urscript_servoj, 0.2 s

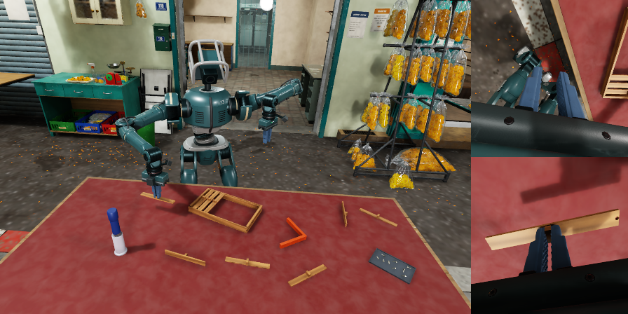R joints 86 48 -91 78 -92 86 -117, 538 -317 865, -1 -1 -100, 55 84 -1, 7. L joints 137 53 -124 112 -63 86 87, 400 249 1036, 0 0 -100, 61 -79 0, 21. Torso joints 339. Base. Camera 1637 -240 1625, -86 22 -47, 24 97 3
servoj([1.4960, 0.8428, -1.5853, 1.3656, -1.6061, 1.4990, -2.0366]) # right
rq_move(239) # right
servoj([2.3995, 0.9281, -2.1608, 1.9567, -1.0983, 1.5097, 1.5248]) # left
rq_move(207) # left
set_torso([0.339])
set_base([0.000, 0.000, 0.0000])

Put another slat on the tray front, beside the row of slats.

servoj([1.4963, 0.8409, -1.5856, 1.3636, -1.6062, 1.5002, -2.0366]) # right
rq_move(255) # right
servoj([2.3989, 0.9294, -2.1611, 1.9562, -1.0989, 1.5090, 1.5231]) # left
set_base([0.005, 0.032, -0.0455])
